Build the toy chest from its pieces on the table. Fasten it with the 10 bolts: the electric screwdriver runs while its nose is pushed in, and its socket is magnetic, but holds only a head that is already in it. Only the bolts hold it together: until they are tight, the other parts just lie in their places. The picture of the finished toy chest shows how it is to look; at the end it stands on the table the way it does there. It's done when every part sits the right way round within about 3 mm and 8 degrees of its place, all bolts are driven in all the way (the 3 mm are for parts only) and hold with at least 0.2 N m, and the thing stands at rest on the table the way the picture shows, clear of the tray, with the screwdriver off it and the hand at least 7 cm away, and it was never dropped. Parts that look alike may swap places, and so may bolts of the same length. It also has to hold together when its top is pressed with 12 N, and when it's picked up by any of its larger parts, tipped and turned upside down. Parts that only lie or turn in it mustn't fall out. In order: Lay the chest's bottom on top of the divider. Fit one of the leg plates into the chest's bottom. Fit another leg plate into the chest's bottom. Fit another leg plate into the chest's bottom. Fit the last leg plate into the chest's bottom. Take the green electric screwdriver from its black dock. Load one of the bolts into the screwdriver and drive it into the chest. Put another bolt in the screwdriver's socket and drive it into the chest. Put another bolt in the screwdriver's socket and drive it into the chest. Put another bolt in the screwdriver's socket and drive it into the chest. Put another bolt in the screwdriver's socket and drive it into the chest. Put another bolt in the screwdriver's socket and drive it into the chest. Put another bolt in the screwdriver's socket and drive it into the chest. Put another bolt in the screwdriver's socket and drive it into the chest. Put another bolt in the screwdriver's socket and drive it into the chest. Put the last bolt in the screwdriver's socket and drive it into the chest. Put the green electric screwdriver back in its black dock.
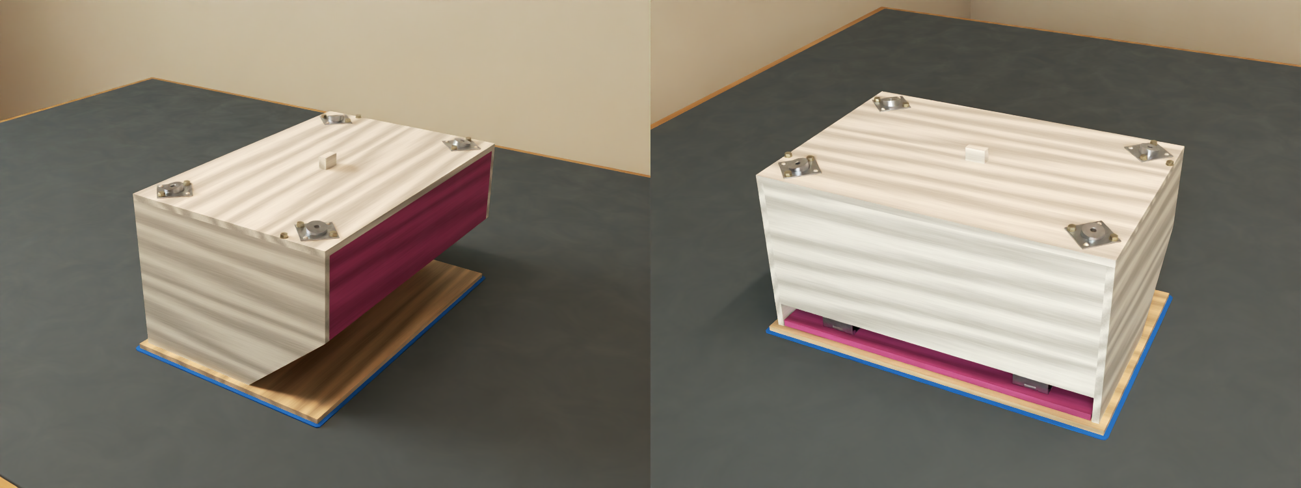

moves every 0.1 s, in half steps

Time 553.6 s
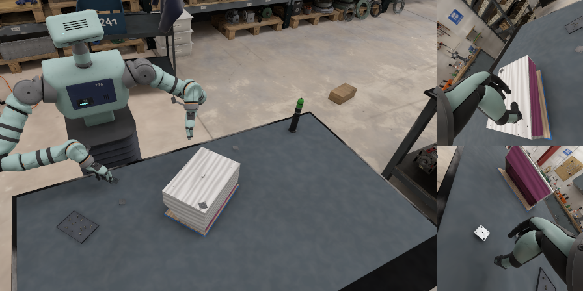C543 R385772476500600499596499473030t513509605i513569605m505537562e291728458 L480719496500600502491498600012t514478591i515443592m505464562e485720576

R527522545500492500500t500511499i501489499m500500497
R515514530t499500500i500501500m499500500
R506506518t500497500m500500501
hold
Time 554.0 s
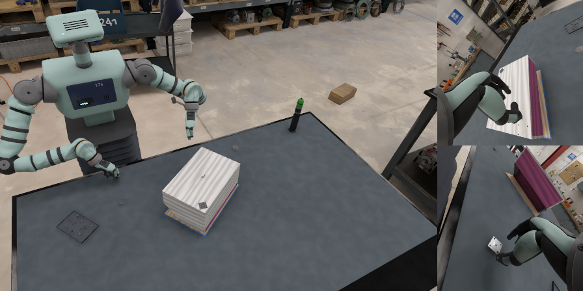C543 R389776483500600499597500476024t513514605i513565605m505537562e297733461 L480719496500600501491498600012t514478591i515443592m505464562e485720576

hold
hold
hold
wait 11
R498500502500498500500
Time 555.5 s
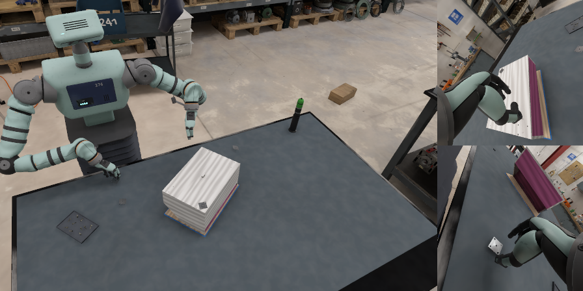C543 R389776483500600499597499477028t513511605i513568605m505537562e297733461 L480719496500600501491499600012t514478591i515443592m505464562e485721576

R500506504
R502514506
R504520508
R504522506500498500500
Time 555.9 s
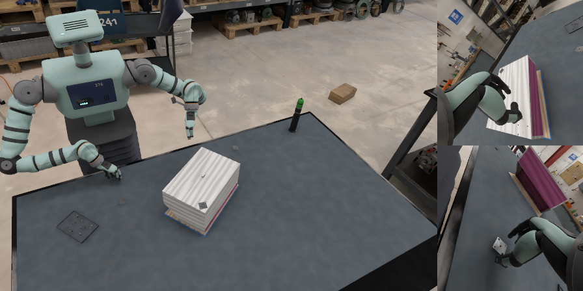C543 R390780484500600499597500478028t513511605i513568605m505537562e297735462 L480719496500600501491499600012t514478591i515443592m505464562e485721576

R500518504
R498514502
R498508502
R498504500
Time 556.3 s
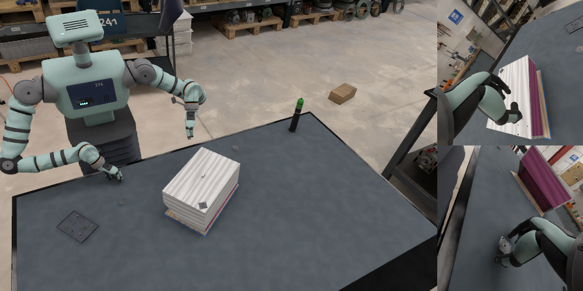C543 R391782484500600499598499478028t513511605i513568605m505537562e298736463 L480719496500600501491499600012t514478591i515443592m505464562e485721576

hold
R498502500500500500500
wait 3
Rt500501500i500499500
Rt500504500i500497500
R498500500t500509499i501492499m500500499
Rt500514498i501487498m500500497
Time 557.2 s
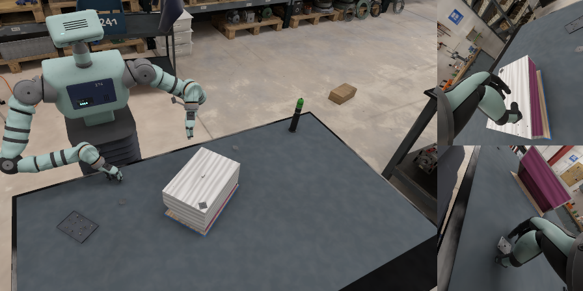C543 R391782484501600499598499478025t513513604i513566605m505537562e298736463 L480719496500600501491499600012t514478591i515443592m505464562e485721576

Rt501515498i502486498
Rt501513498i501489498m500500497
Rt501510498i501492499m500500497
Rt500506499
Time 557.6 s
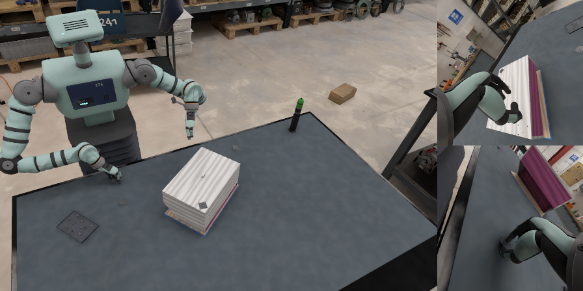C543 R391783484501600499598499478006t514527603i514553603m506537558e298736463 L480719496500600501491499600012t514478591i515443592m505464562e485721576

R498498500t500500501i500499500m500500497
R500498498t500501500i500499500
R504498498500500504500t500502500i500498500m500500499
R506498498502500508500t500504499
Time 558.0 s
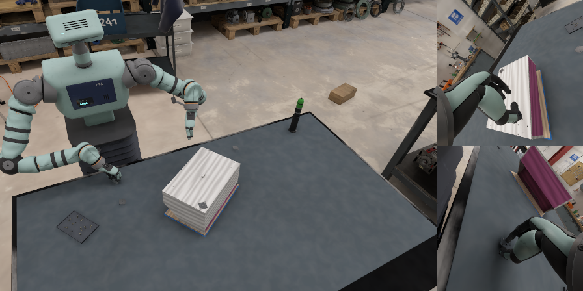C543 R391782484499600499598500478006t513526603i514553604m506537556e299735462 L480719496500600501491499600012t514478591i515443592m505464562e485721576

R506498498502500508500m500500501
R506498500502500508500t500504499i500498500
R506498500502500510500t500504499i500497499
R506498500502500510500t500504499i500496499
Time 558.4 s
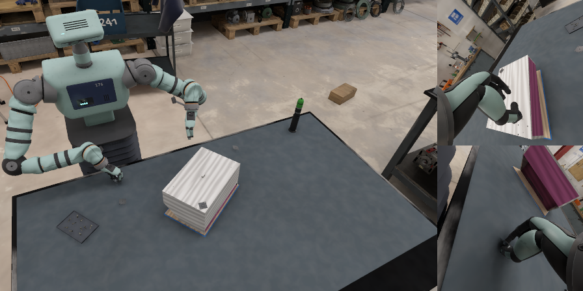C543 R393783484492600501597508478001t513530603i514550604m506537557e303735461 L480719496500600501491499600012t514478591i515443592m505464562e485721576

R506498500502500508500t500505499i500496499m500500499
R504498500500500508500t500505499i500495499m500501498
R500496500500500504500t500505499i500495499
R500496500t501506498i501494498m500501498
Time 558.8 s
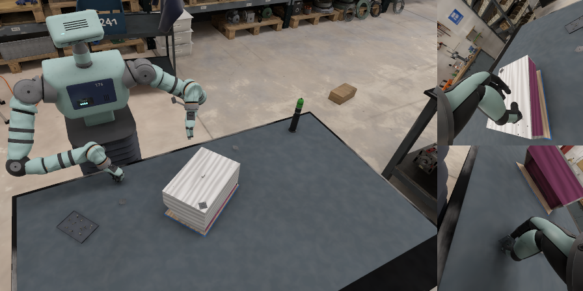C543 R394783483487599502597513478000t513533602i514547603m506537555e307735460 L480719496499600501491499600012t514478591i515443592m505464562e485721576

Rt501506498i501494498m500500498
Ri501494498
hold
Rt500506498i501494498
hold
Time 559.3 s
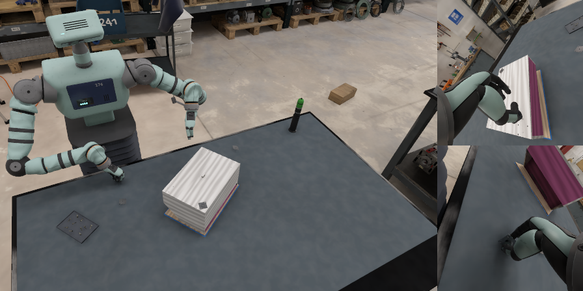C543 R394783483487599502597513478000t513534602i514546603m506538553e307735460 L480719496500600501491499600012t514478591i515443592m505464562e485721576

Ri501493498
Rt501507498
hold
Ri501492497
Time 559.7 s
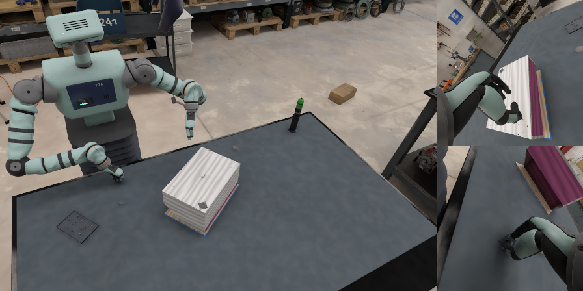C543 R394783483487599502597513478000t513534602i514546604m506537553e307735460 L480719496500600501491499600012t514478591i515443592m505464562e485721576

Rt501508498
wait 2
Ri501491497
Rt501509497
hold
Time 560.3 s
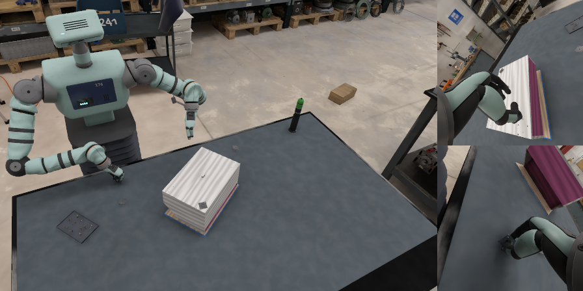C543 R394783483487599502597513478000t513534603i514546604m506537553e307735460 L480719496500600501491499600012t514478591i515443592m505464562e485721576

Ri502490496
hold
R498496500
R498494500
R498486500
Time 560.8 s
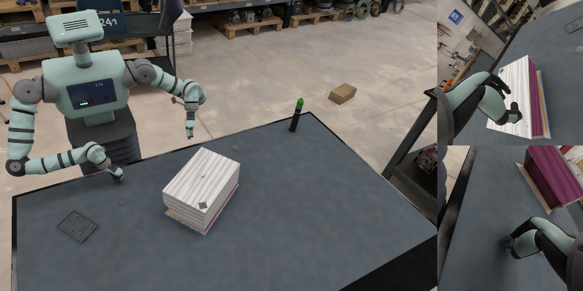C543 R394782483487599502597513478000t513534603i514546604m506537553e307735460 L480719496499600501491499600012t514478591i515443592m505464562e485721576

R500478500500502500500
R510468496500508500500
R522456492500516500500
R536444487500524500500e548494491
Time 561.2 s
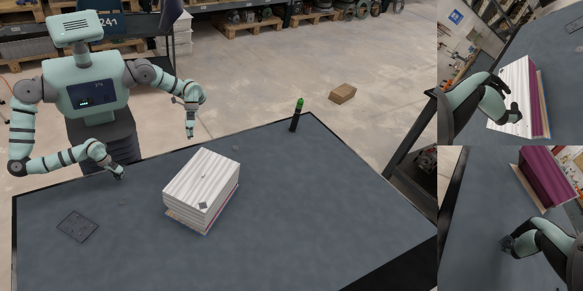C543 R397776482487599503595513472000t513534603i514546604m506537553e310734459 L480719496500600501491499600012t514478591i515443592m505464562e485721576

R548436483500532500500
R560434481500540500500
R568434481500544500500
R571432476498546500500
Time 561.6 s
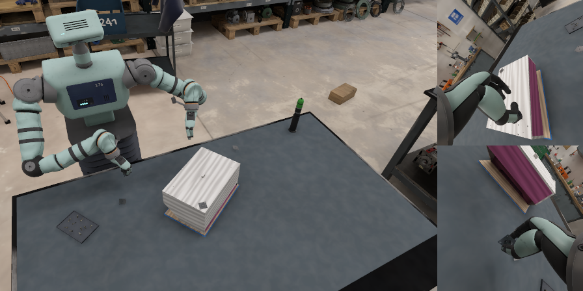C543 R410762477489599507583514446000t513534603i514546604m506537553e327733459 L480719496500600502491498600012t514478591i515443592m505464562e485720576

R573428474498548500500e600468508
R573428472498548500500t502510497e600436488
R573428472498546498500e595404472
R571428472498546498500e589392474
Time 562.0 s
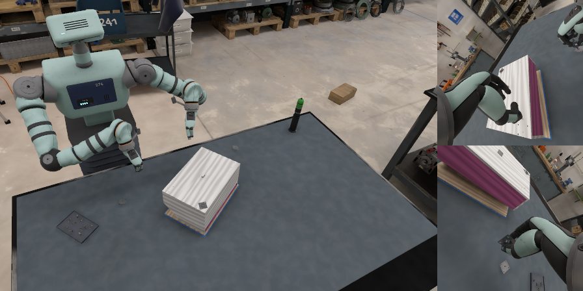C543 R427747471491599510559513420000t513535603i514546604m506537553e349719456 L480720496500600502491498600012t514478591i515443592m505464562e485720576

R567428471500546498500t502510496e582388488
R559436475500540498500e568408503
R548444479500534498500
R534460485500524498500
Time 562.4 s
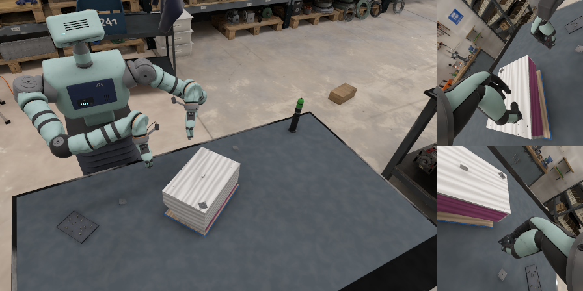C543 R440734465495599512531513406000t513535603i514546604m506537553e364699456 L480720496500600502491498600012t514478591i515443592m505464562e485720576

R520474494498514498500
R508486498498508498500
R500492500
hold
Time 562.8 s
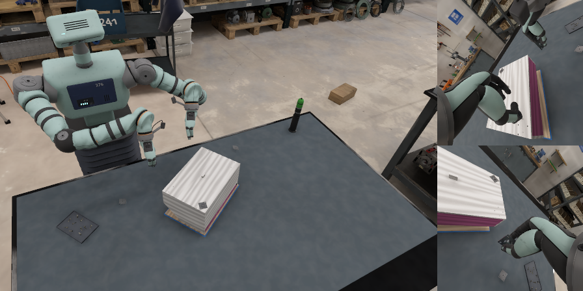C543 R444730464496599512524513404000t513535603i514546604m506537553e368696458 L480719496500600501491498600012t514478591i515443592m505464562e485720576

hold
hold
hold
B500502500
B500511500
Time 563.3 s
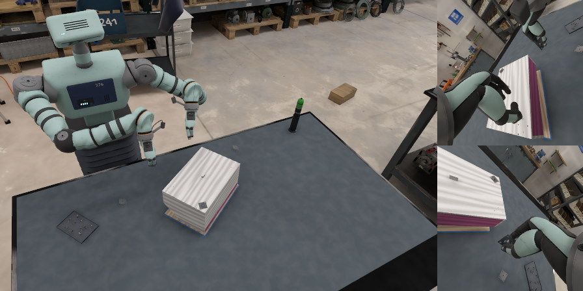C543 R444730464497599512524512404000t513535603i514546604m506537553e368696458 L480719496500600502491498600012t514478591i515443592m505464562e485720576

B500523500
B500535500
B500545500
B500553499
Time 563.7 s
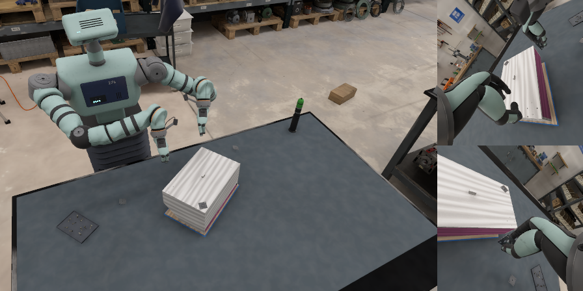C543 R459730471497599512524512404000t513535603i514546604m506537553e381696465 L495719503500600502491498600012t514478591i515443592m505464562e498721583

B500558499
B500560500
B501559500
Rt503510496 B501556500
